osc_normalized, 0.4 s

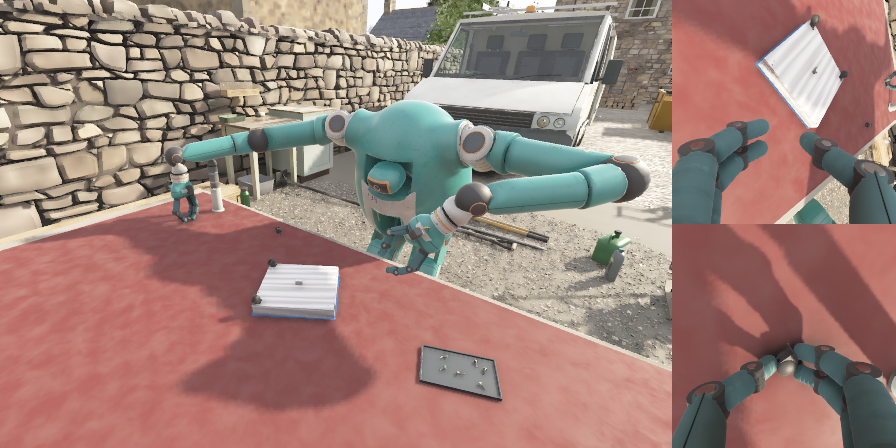R 462 -668 777, 0 0 -100, -96 -28 0, 14, tips 0 -15 145, 12 17 146, -12 16 146. L 420 172 894, 25 -63 -74, -25 -78 58, 29, tips 0 23 145, 12 -22 146, -12 -23 147. Base. Camera 1048 486 1312, -72 -55 -43, -61 79 2

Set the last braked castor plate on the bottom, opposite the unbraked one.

[0.000, 0.000, 0.044, 0.000, 0.000, 0.000, 1.00, 0.000, 0.000, 0.000, 0.000, 0.000, 0.000, 0.000, -0.012, 0.000, 0.000, 0.000, 0.000, 0.000, 0.000, 0.000, 0.54, 0.000, 0.000, 0.000, 0.000, 0.000, 0.000, 0.000, 0.000, 0.000, 0.000, 0.000, 0.000]
